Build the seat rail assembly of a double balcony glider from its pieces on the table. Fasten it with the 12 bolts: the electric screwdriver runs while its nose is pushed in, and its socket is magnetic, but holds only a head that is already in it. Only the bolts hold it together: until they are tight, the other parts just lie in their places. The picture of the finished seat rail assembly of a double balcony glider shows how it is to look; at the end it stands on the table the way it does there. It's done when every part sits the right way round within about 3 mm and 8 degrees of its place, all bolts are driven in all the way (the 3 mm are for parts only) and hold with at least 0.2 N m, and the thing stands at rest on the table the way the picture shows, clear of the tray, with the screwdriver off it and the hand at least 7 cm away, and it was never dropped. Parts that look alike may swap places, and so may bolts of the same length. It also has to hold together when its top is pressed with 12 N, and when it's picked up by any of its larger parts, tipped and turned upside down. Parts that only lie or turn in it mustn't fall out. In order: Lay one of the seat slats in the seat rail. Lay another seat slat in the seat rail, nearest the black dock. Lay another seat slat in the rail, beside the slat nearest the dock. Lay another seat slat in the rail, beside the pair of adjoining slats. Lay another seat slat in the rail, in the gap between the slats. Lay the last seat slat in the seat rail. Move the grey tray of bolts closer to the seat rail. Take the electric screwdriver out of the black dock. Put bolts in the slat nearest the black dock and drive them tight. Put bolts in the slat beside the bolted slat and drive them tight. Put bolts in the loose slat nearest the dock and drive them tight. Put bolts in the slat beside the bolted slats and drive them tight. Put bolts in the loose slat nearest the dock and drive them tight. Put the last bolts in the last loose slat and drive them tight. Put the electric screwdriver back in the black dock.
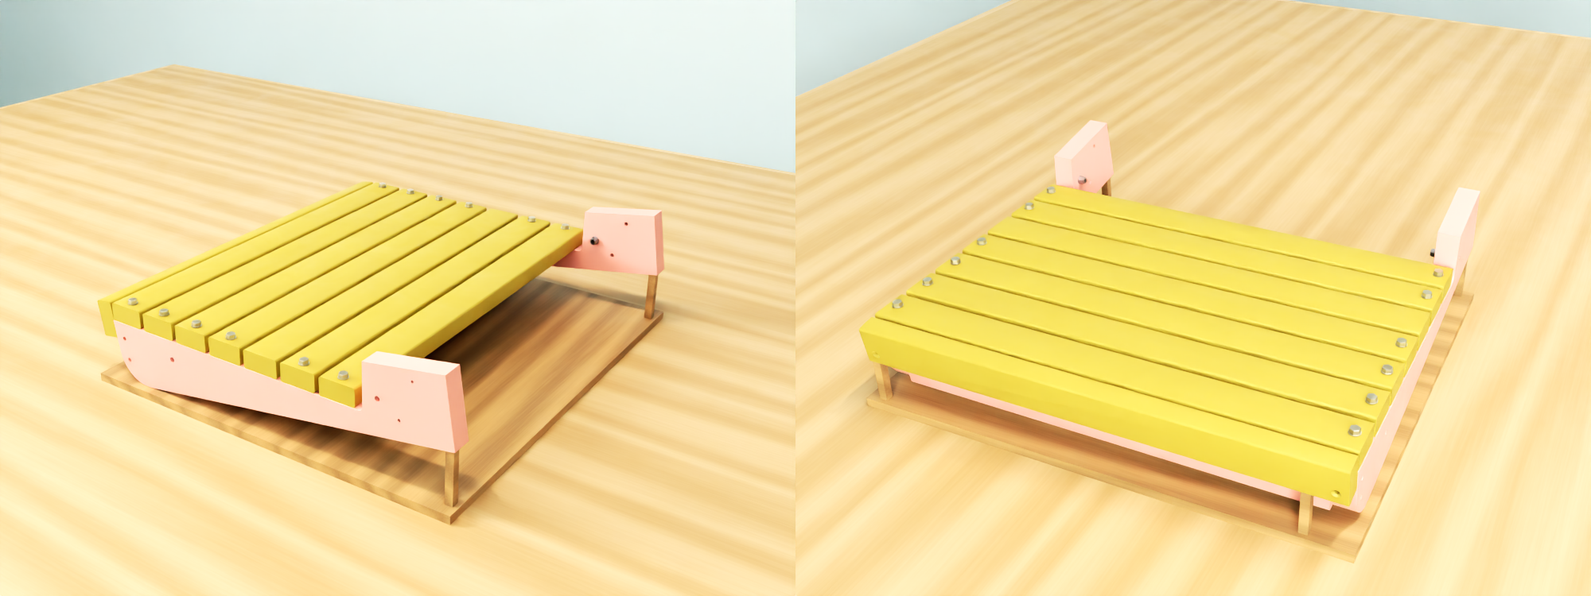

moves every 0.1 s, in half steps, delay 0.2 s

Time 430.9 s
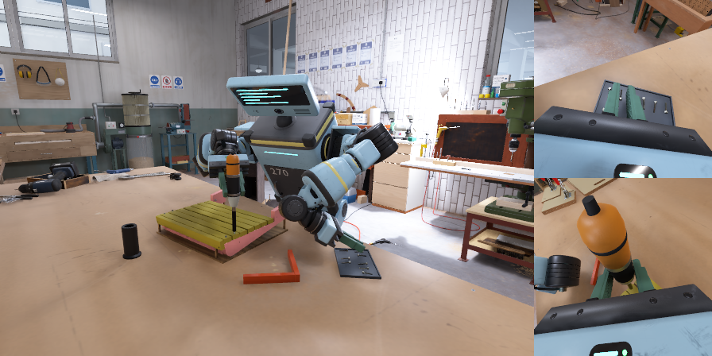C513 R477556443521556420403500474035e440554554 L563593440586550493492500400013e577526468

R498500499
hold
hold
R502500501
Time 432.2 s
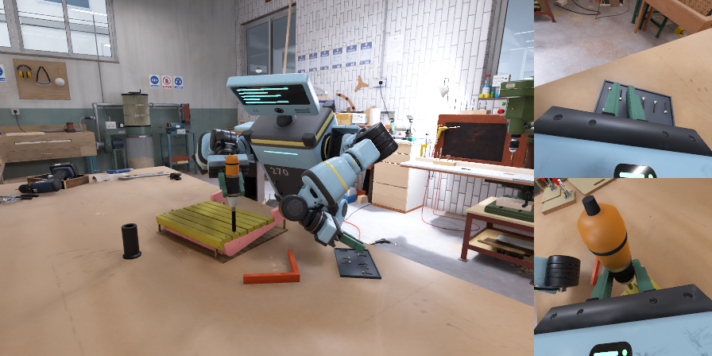C513 R476556443521556420403500474035e439552555 L563593440586550493492500400013e577526468

hold
hold
R501508498
hold
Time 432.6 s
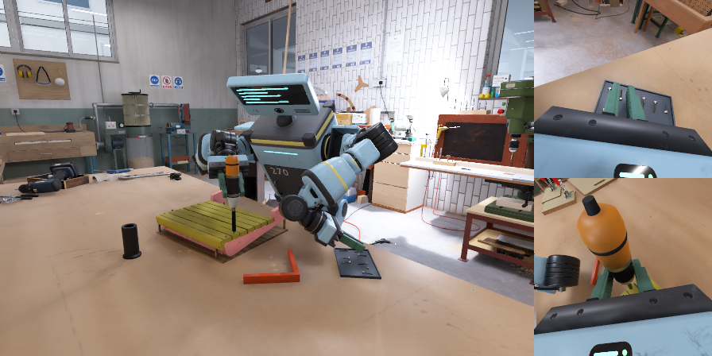C513 R476557443521556420403500474035e439552555 L563593440586550493492500400013e577526468

R501510498
hold
hold
hold
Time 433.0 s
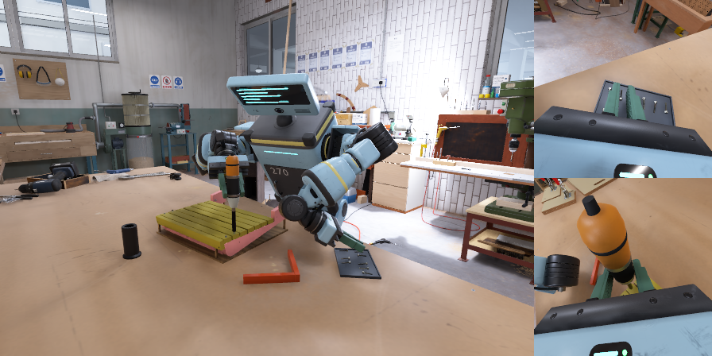C513 R476557443521556420403500474035e439552555 L563593440586550493492500400013e577526468

hold
hold
R500510500
hold
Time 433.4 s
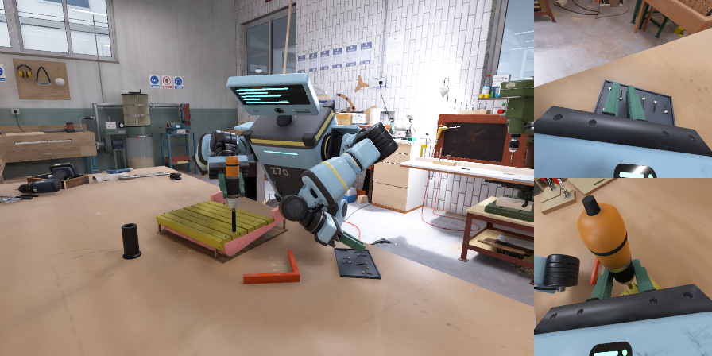C513 R476557443521556420403500474035e439552555 L563593440586550493492500400013e577526468

hold
hold
hold
R501510498
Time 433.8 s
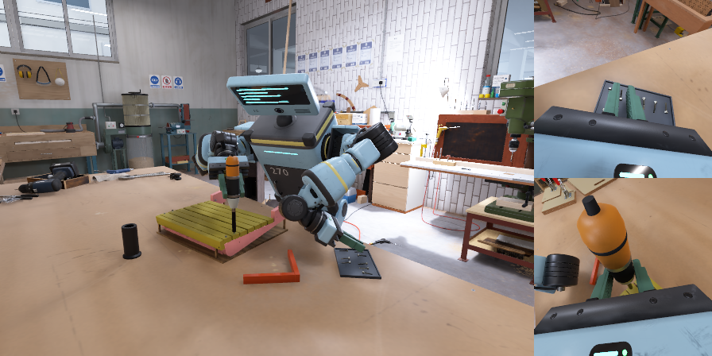C513 R476557443521556420403500474035e438553555 L563593440586550493492500400013e577526468

hold
hold
hold
hold
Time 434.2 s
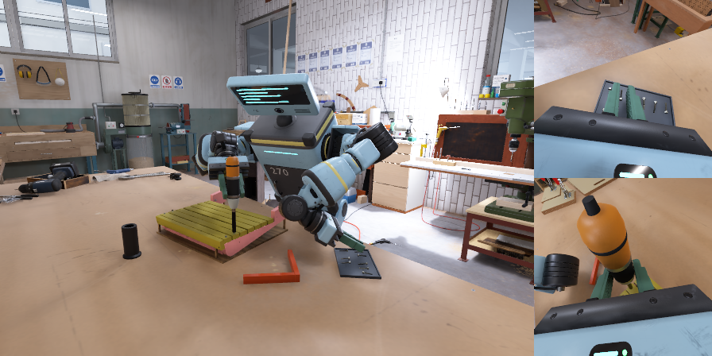C513 R476558443521556420403500474035e438553555 L563593440586550493492500400013e577526468

hold
hold
hold
hold
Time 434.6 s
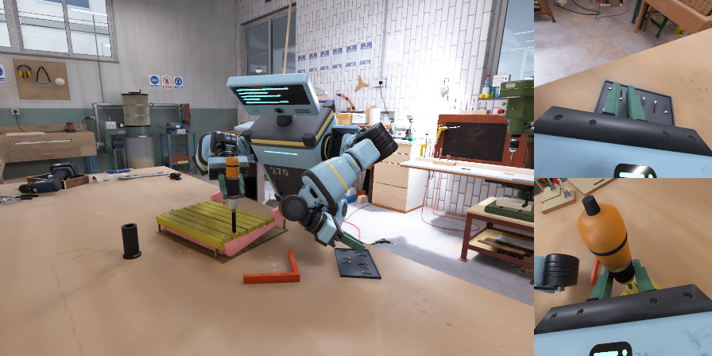C513 R476558443521556420403500474035e439553555 L563593440586550493492500400013e577526468

hold
R501510498
hold
hold
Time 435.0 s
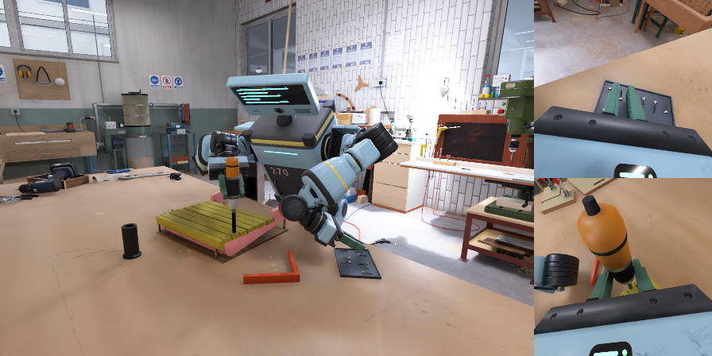C513 R476558443521556420403500474035e439553555 L563593440586550493492500400013e577526468

R501510498
hold
hold
hold
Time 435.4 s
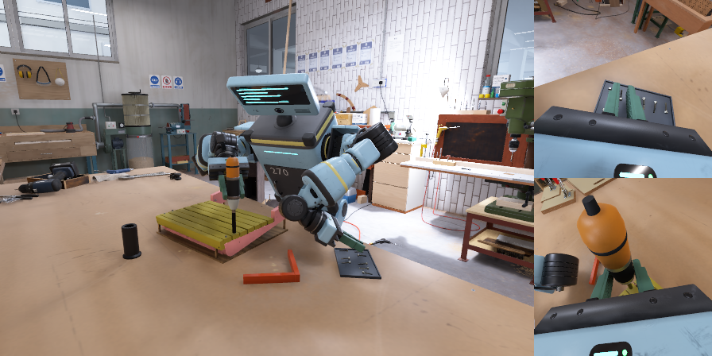C513 R477558443521556420403500474035e439553555 L563593440586550493492500400013e577526468

R500510500
hold
hold
R500510497
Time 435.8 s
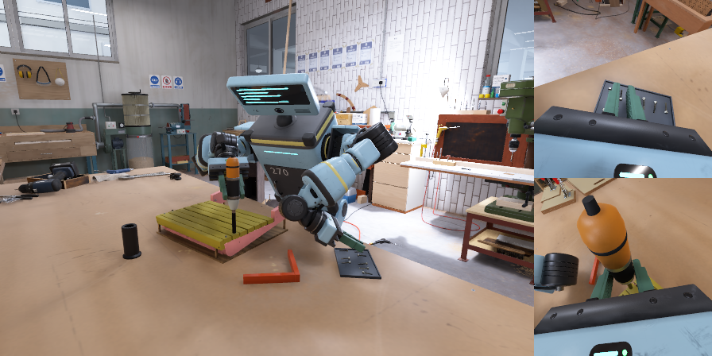C513 R476558443521556420403500474035e438553555 L563593440586550493492500400013e577526468

hold
hold
R501510498
hold
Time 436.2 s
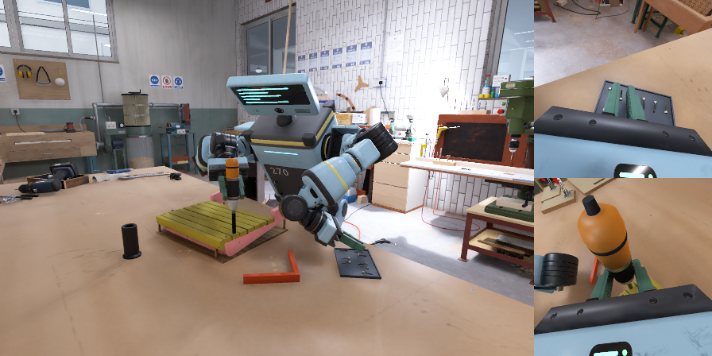C513 R476559443521556420403500474035e438553555 L563593440586550493492500400013e577526468

hold
hold
hold
hold
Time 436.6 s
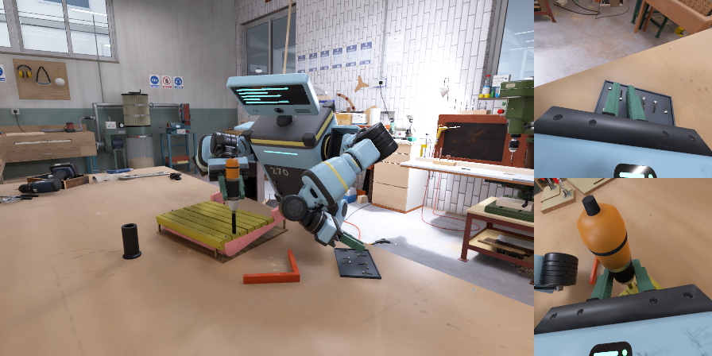C513 R476559443521556420403500474035e439553555 L563593440586550493492500400013e577526468

R500510500
hold
hold
R501510498
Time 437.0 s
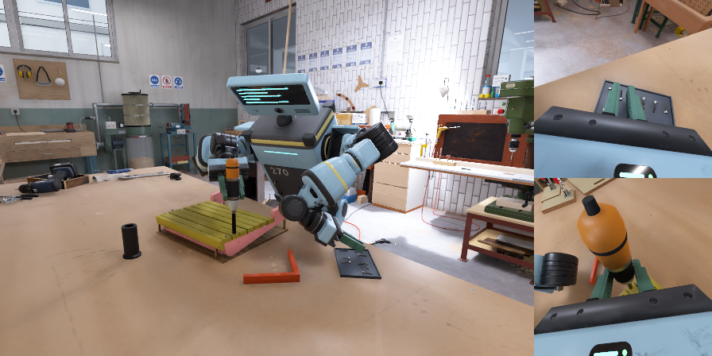C513 R476559443521556420403500474035e438554555 L563593440586550493492500400013e577526468

hold
hold
hold
hold
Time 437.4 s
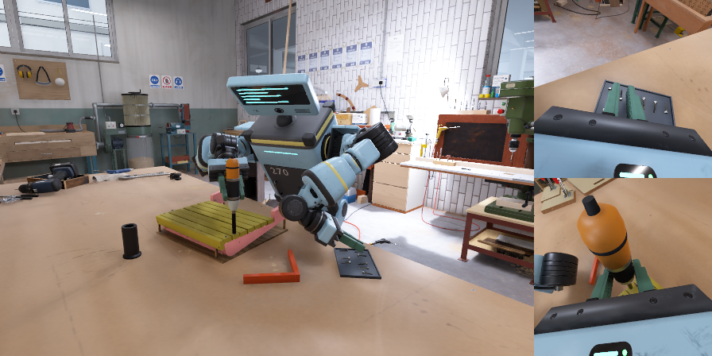C513 R476559443521556420403500474035e438554555 L563593440586550493492500400013e577526468

hold
hold
hold
R501506498
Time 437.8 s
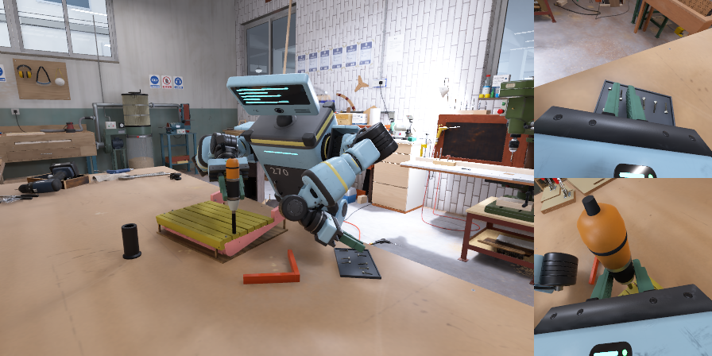C513 R476559443521556420403500474035e438554555 L563593440586550493492500400013e577526468

R500494497
R497482500
R494472505500504500500
R483460515500508500500
